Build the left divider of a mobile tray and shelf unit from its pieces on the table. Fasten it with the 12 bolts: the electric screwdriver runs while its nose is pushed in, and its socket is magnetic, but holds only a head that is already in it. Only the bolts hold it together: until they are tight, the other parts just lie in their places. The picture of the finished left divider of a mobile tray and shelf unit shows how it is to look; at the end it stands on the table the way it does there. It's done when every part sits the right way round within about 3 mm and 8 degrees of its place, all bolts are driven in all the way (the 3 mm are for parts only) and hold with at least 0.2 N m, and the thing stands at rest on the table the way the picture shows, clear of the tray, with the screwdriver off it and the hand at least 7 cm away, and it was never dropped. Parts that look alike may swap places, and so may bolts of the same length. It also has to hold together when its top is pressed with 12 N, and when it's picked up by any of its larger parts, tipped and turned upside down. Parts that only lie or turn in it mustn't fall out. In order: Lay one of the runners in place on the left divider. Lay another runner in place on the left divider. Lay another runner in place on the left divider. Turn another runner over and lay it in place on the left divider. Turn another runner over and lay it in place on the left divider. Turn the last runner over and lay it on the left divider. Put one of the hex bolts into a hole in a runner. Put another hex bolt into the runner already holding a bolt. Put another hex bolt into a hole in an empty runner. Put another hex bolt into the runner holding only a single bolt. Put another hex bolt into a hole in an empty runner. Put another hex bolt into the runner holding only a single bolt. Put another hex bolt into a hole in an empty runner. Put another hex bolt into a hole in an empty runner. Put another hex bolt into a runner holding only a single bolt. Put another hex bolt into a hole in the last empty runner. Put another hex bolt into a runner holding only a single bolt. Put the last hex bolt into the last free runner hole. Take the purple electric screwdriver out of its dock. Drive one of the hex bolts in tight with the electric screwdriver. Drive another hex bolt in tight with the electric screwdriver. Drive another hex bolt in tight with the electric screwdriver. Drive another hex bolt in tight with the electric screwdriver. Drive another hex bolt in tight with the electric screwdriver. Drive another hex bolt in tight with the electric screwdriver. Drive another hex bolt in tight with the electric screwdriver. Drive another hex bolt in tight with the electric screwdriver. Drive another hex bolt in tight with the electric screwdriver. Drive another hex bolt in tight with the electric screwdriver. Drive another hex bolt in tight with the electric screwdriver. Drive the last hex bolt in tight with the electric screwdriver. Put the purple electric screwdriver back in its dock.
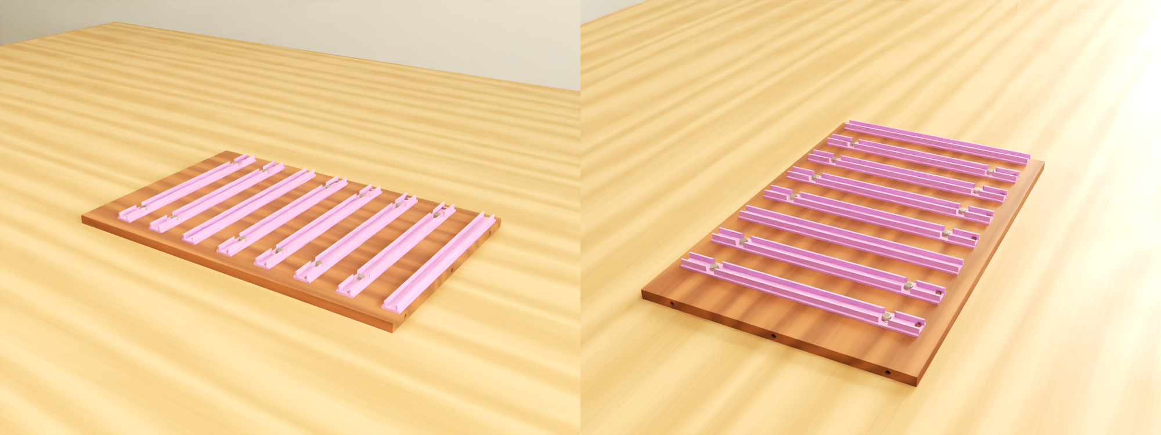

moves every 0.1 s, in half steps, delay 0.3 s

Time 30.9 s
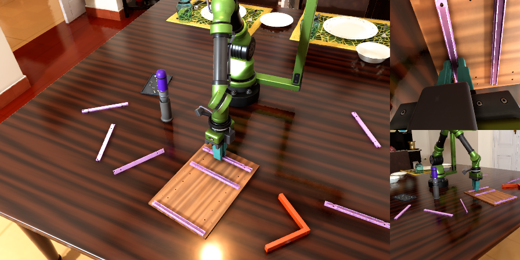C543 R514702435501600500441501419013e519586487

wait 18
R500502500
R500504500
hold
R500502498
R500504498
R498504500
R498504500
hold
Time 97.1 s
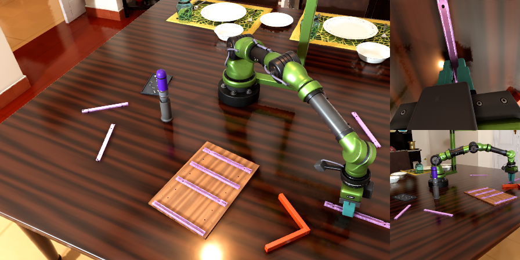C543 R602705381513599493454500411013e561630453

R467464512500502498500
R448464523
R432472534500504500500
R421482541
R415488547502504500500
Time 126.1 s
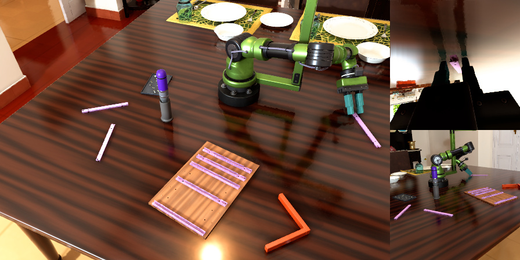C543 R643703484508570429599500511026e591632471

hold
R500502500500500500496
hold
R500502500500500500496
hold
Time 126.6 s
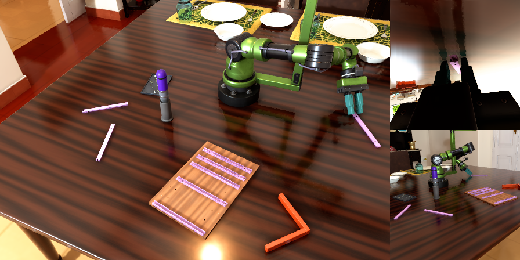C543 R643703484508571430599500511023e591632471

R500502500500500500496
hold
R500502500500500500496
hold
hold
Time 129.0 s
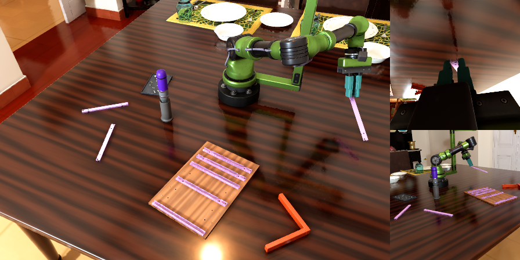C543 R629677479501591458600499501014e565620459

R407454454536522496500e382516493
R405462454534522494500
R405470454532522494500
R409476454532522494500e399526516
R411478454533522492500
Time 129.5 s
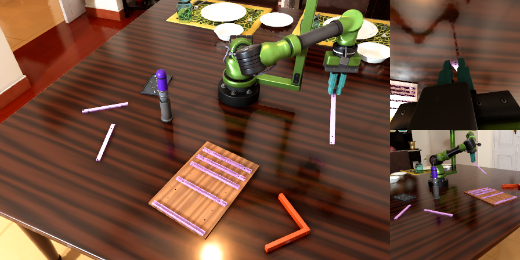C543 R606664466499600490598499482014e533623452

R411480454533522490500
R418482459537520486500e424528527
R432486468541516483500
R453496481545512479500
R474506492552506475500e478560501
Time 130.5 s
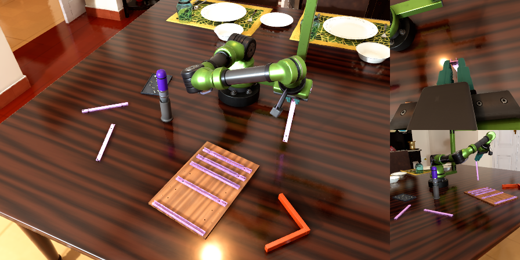C543 R571657450530576558589500454014e496643460

R484536469523500487500e500506500
R477534458
R473534452496500502500
R469542446479500511500e508440495
R464548440465500518500
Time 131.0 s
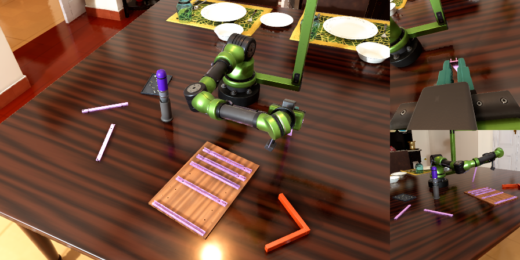C543 R570666446541543580589500454014e497657459

R464556440454500525500
R468558442446500529500
R473562446442500532500e487488509
R479562455442500532500
R482564465442500530500
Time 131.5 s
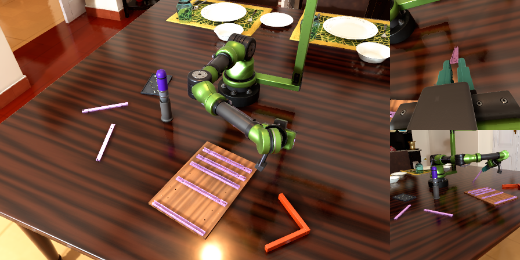C543 R561677432537561570589500454014e500644458

R486566471442500530500e469516518
R489560479446500527500
R493552486452500523500
R495544490465500518500e485516509
R496534494477500513500
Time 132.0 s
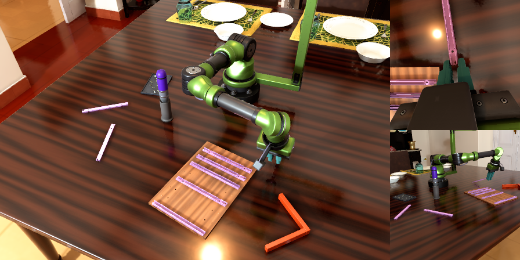C543 R556694421514595528589501454014e494644461

R498524496
R500516498496500502500
R502508500
hold
hold
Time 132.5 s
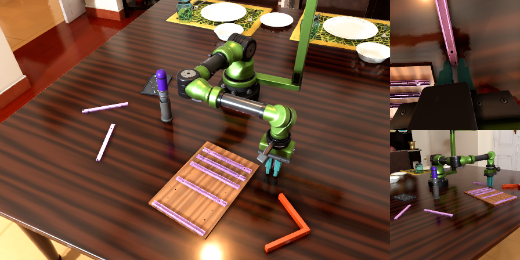C543 R554704418500600500589500454014e491648463

hold
hold
R500500500500500500515
R500500500500500500510
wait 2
R500498500500500500511
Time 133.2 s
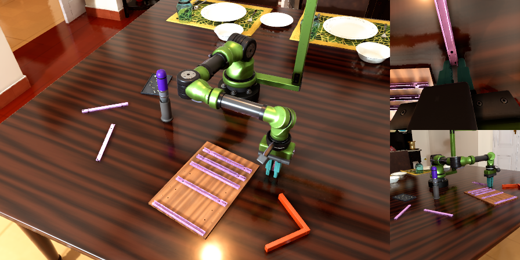C543 R555705418500600500589500454016e491648463

R500494500
R502488504
R509482517
R516476533e498492502
R521472543
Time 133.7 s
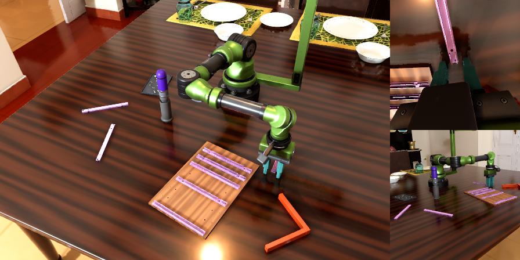C543 R555704418500600500589500454035e491648463

R523470548
R520476539
R514484527e502498498
hold
R502498504
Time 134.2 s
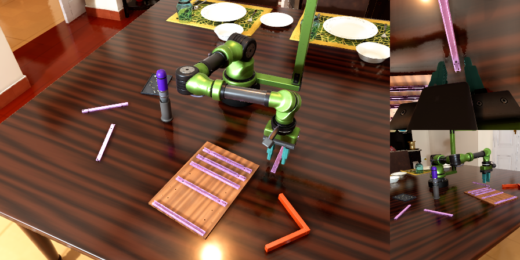C543 R559698427500600499589500454035e490645464

R500500500
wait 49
R502504502500500500494
R505510508
R507520512
R507532516500498500495
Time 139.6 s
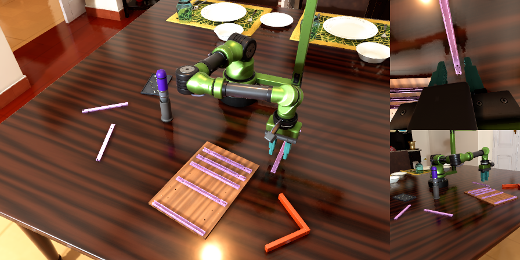C543 R561696430500600500589500454035e491644464

R507536514
R507530510
R506522504e502522498
R502514502
R500508500
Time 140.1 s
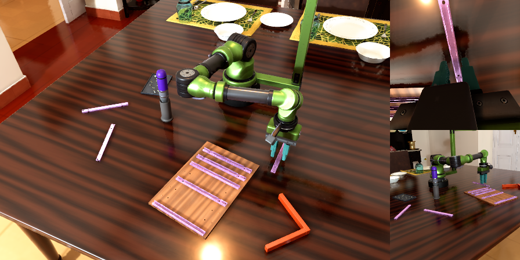C543 R562702433500600500589500454026e490648463

R500504500
R500502500500500500494
hold
hold
R500502500500500500494
hold
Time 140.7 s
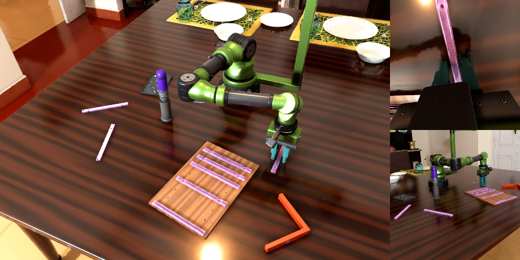C543 R563706434500600500589500455026e491651463

R500502500500500500495
hold
R500502500500500500495
hold
hold
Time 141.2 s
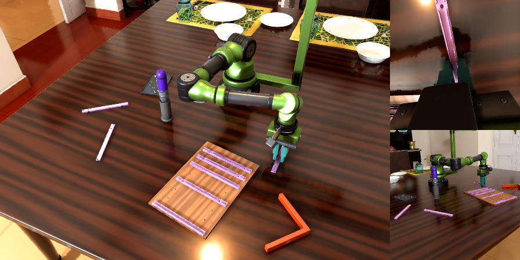C543 R563706434500600500589500455014e491651463

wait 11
Re500482500
Re502450502
Re506426504
Re512418507
Re518418507
Re523418509
Re529418510
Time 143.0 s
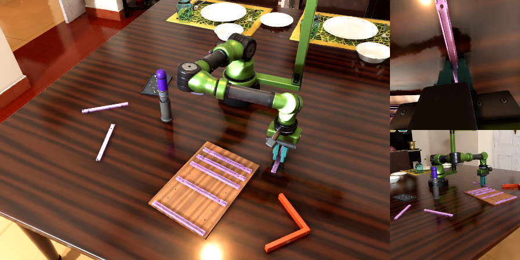C543 R563706434500600500589500454013e491642463

Re537420512
Re543424513
Re547428515
Re551434515
Re555438515
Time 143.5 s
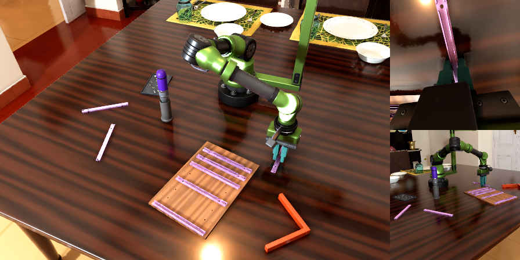C543 R563706434500600500589500454013e498620466

Re555446515
Re537466510
hold
hold
hold
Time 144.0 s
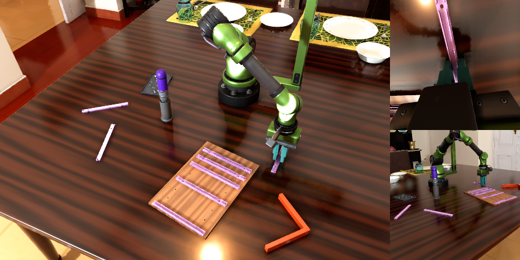C543 R563706434500600500589500454013e511603470

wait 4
R500498500
R500490500500500500500
R492478498500506500500
R478468493500514500500
R457464487500528500500
R435462480500542500500
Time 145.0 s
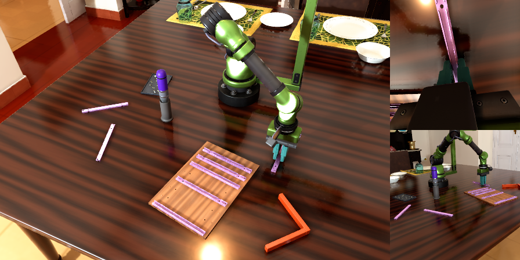C543 R563704434500600500589500454013e513601471

R418470471500556500500
R406480466500568500500
R400490466502574500500
R396494465500576500500
R396496467500576502500
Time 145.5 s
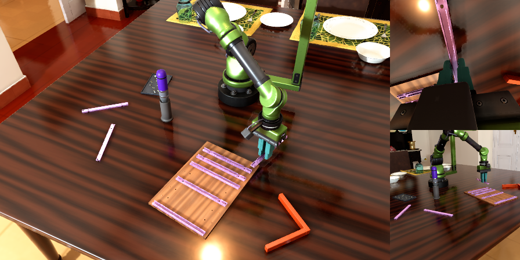C543 R547696428500600500566500425013e508596480

R396496469500576502500
R400502472500576500500
R402508472500574500500e474520496
R412514472500570502500
R424520473500564502500
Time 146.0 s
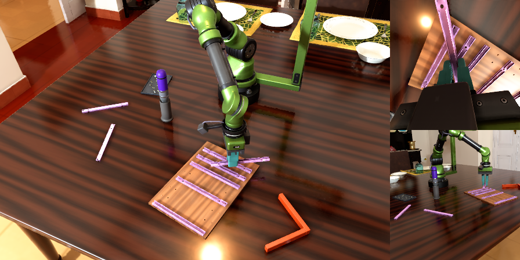C543 R523694420500600500509500400013e503596484

R441524478500552500500
R457526487500536500500
R476524495500520502500
R492518498498508502500
hold
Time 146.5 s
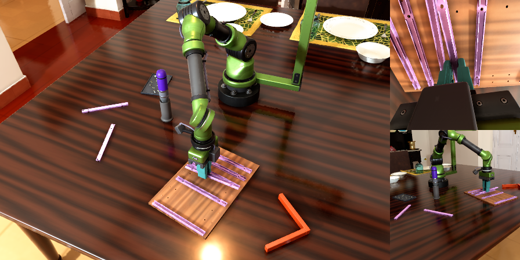C543 R500699413500600501447501415013e497602481

R500502500500500500500
hold
hold
hold
hold
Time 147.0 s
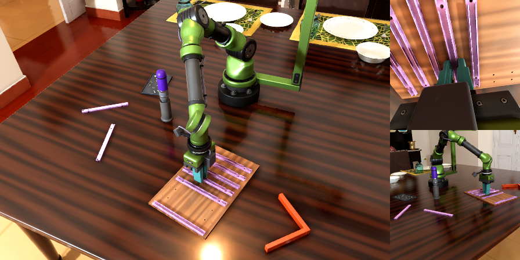C543 R498702413500600500442500419013e496604479

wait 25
R500502500
R500504500500502498500
R500506500
R500506500
R502506500
hold
R500504500
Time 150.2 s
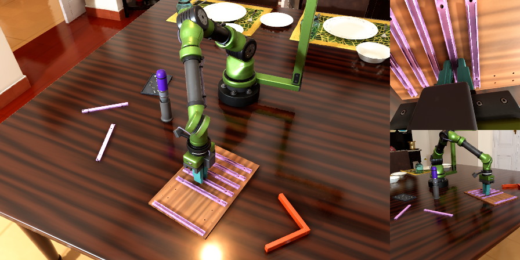C543 R498703413500600500441500419013e496605479

R500504500
hold
hold
hold
hold
hold
hold
R502504500
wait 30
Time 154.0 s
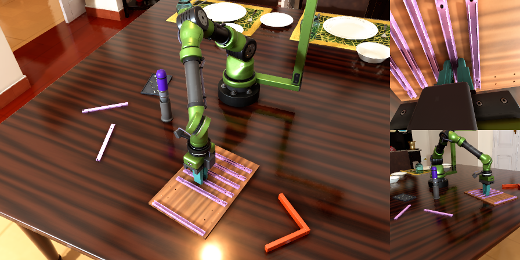C543 R498704413500600500441500419013e496605479

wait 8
R502502500500500498515
R502502500500500498508
hold
hold
hold
hold
hold
R500496500
R498490500500498500509
R498482500
R498478500
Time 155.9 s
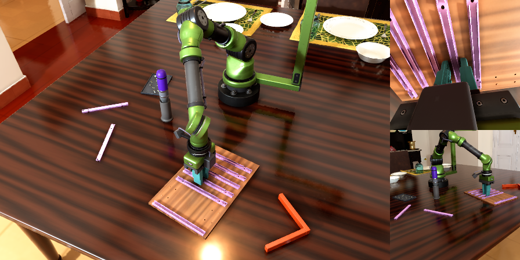C543 R498704413501600500441501419021e496605479

R500486500
hold
hold
R500500500
hold
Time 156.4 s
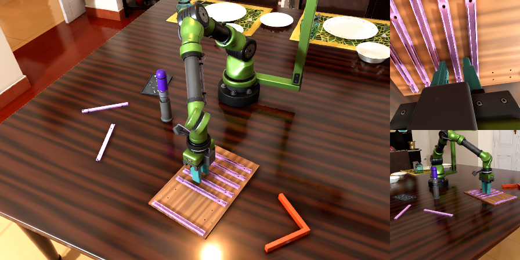C543 R498700413501600500442501419030e497603480

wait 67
R500494500500502500500
R498488502
R492472507498506498500
R485452517498512498500
R478432527496518496500e499464548
R474420534494524494500
R470412538494528494500
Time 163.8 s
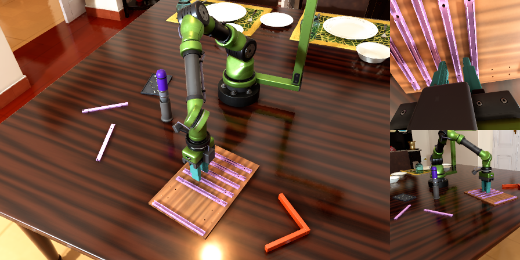C543 R497697413501600500440501420030e497602482

R470410538494530494500
R467414542492532494500
R463418548492534494500
R459420554492536494500
R454420555490538493500
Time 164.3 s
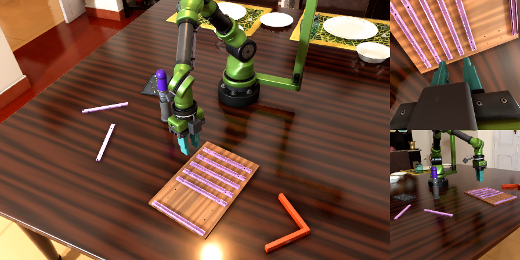C543 R490676422505600494424500435030e499590497

R452426563488540495500e559466550
R449434571488542495500e576466539
R443444577486546495500
R437452576484550497500e563482522
R431464578484554499500
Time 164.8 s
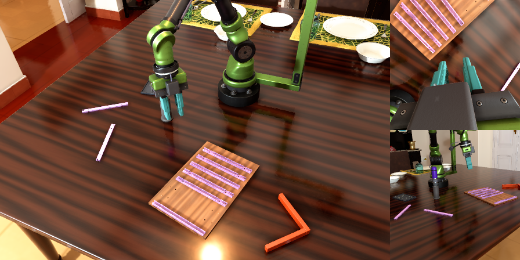C543 R479654437507598483406500465030e511580513

R431476578484554501500
R431490586484556503500
R432498590484556505500
R434500592484558507500
R434500590483558509500
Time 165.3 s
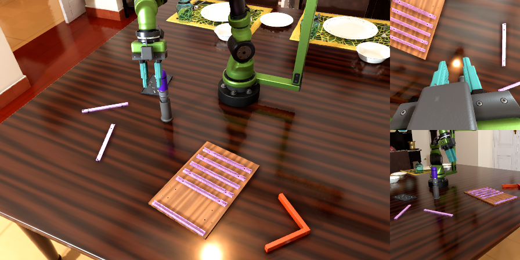C543 R462643457497594467401500511030e527575520

R436502588485556509500
R438504588487554509500
R443516583489552511500
R447534575491548513500
R454556565493542512500
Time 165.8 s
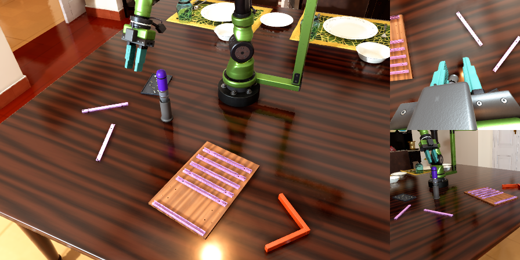C543 R444643481472587461419500559030e534574523

R462576556493536510500
R469588546496528508500
R478590539498522508500e449508487
R482582531498518506500
R487570521500514504500
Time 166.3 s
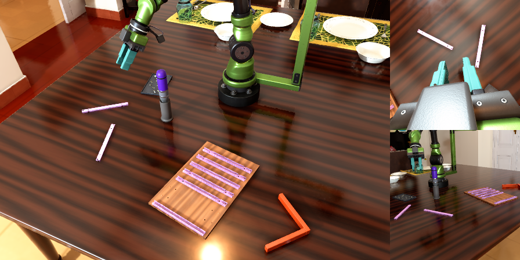C543 R431654500449580470450501587030e530574524

R489556519500512504500
R489548511500510504500
R489550513500510502500e458514495
R491552513498508502500
R491552511498508504500e454520469
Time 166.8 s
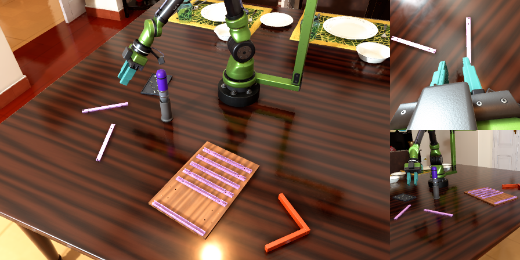C543 R426673507441577477464500593030e518577522

R491554515500510504500
R491558515500510504500
R489564519500510504500
R491554515500508502500
R496534508500504502500
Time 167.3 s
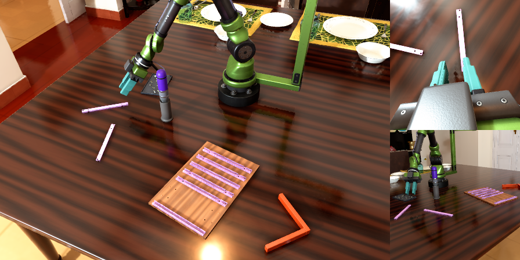C543 R424688511437575481472501596030e505581517

R498516502
R500506502
hold
hold
hold
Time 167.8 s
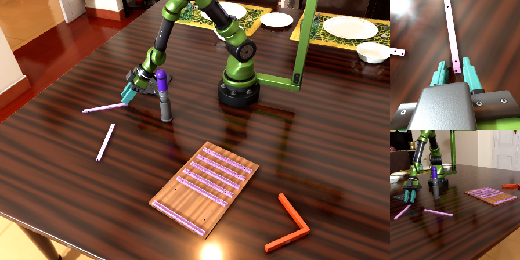C543 R422699514435574485478500597030e495589509

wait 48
R500502500502500500496
R500506498
R500512498500500500500
R500518500498500500506e487514483
R500518500
R500514500
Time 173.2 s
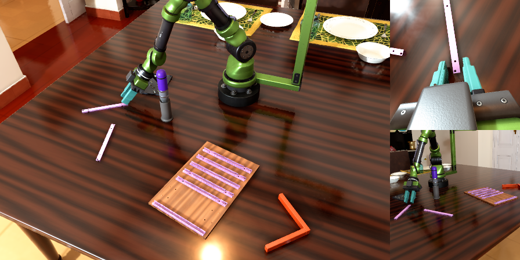C543 R422700514435574485478500597030e495589509

R500508500e495510484
R500504500
hold
hold
R500504500500500500496
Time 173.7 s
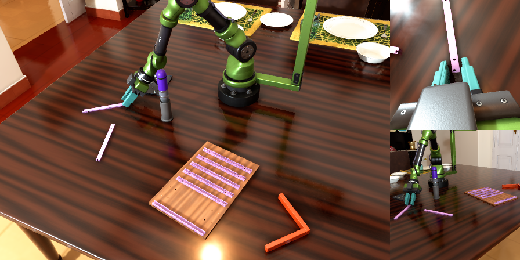C543 R422703514434574485478500597026e492592505

hold
hold
R500504498500500498496
hold
R500504498500500500496
hold
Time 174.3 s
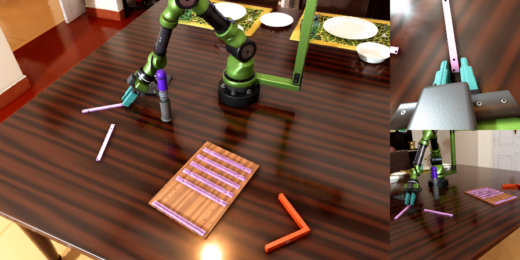C543 R422703514434574485478500598020e492593504

R500504498500500498496
hold
hold
R500504500500500500496
hold
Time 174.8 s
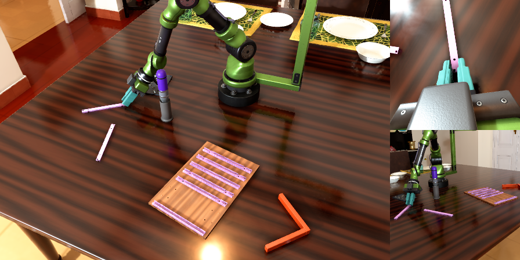C543 R422703514435574485478500598014e492592504

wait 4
R498494500
R496482500500498498500
R496466496500496494500
R502460492503494490500
R505456490503492488500
R505456488503492486500
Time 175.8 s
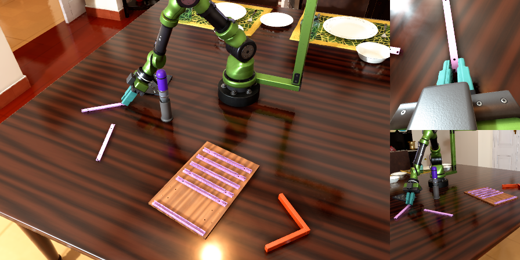C543 R422702514435574485478500597014e493591505

R503460490503492488500
R500470492503492490500
R500476492503492490500
R503480490505492490500
R503480490505492490500
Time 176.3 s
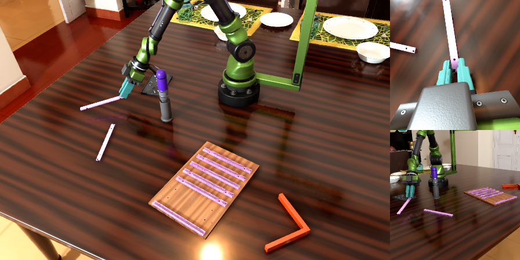C543 R422691511444581483471500596014e502583517

R502480492505492490500
R504480492503492490500
R502480492503492490500
R505472484507484484500
R510456467514468475500
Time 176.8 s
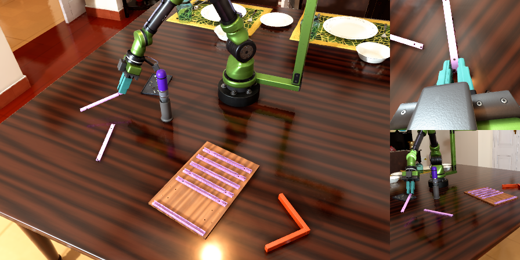C543 R423685509453586482464500593014e506582514

R517440451520452467500
R520436441526442464500
R522440433532436466500
R525446427534434470500
R527452426536432476500
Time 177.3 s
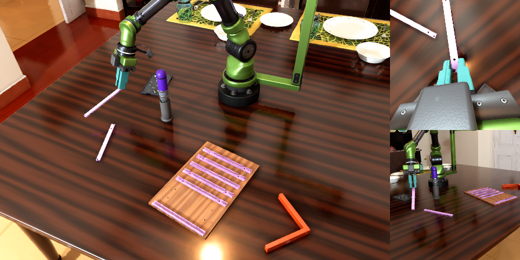C543 R425675502474595482443500582014e508582509

R527462428537430480500
R526468430539430486500
R524470435539432490500e505524444
R522472441542438495500
R517484451548450499500
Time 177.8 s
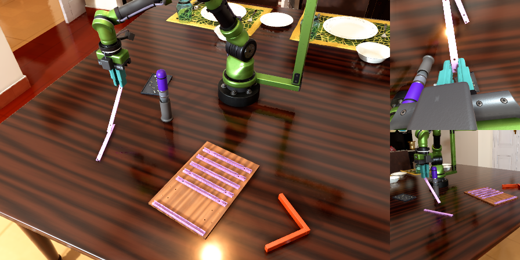C543 R432660484502600508406499535014e504587498

R512496465554462503500
R505508482560478508500
R500516498561490512500
R500524504561496512500
R500530502557500512500
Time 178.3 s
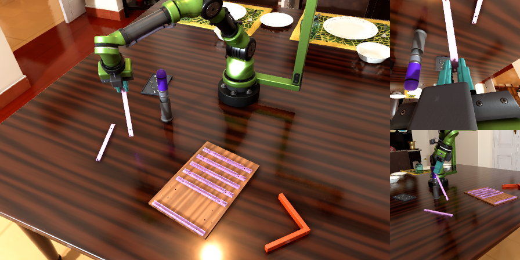C543 R437655470492587548401500484014e507594483

R500536494551500511500
R501540482542500509500
R506540466528500506500
R509538454514500503500
R510536442498500498500
